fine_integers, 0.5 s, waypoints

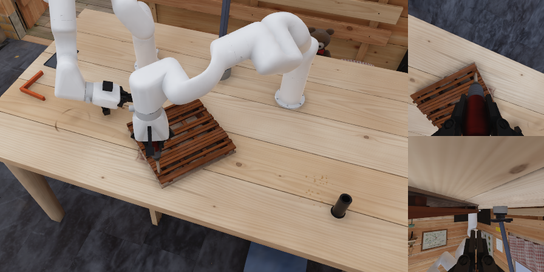R 342 -264 85, -45 82 -37, -88 -48 0, 2. L 610 -30 216, 2 -1 -100, 38 -92 1, 31. Camera 1209 348 1122, -59 -21 -78, -32 95 -1
34174,-26357,8515,-19002,11317,12940,183,61030,-2983,21558,30721,6119,269,3131

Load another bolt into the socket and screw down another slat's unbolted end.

34178,-26355,8521,-19004,11316,12937,0,60442,-3244,22915,30704,6266,243,0
